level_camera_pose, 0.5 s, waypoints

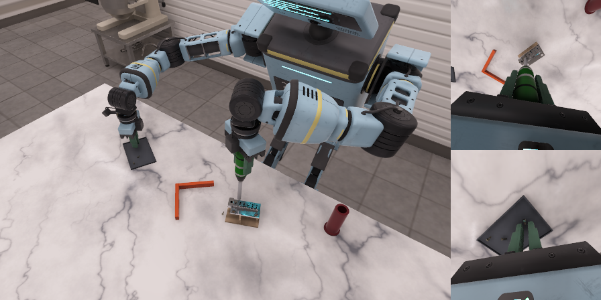R -342 776 801, 0 100 0, 4 0 100, 11. L 50 563 502, 0 100 1, 51 0 -86, 35. Base. Camera 798, 1 71 70, 100 -1 0
R414694450500600500504500600011 L513641375500600501551500414035 B500500500

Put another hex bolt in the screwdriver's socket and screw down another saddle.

R414696450500600500503500600011 L513640375500600501551501414000
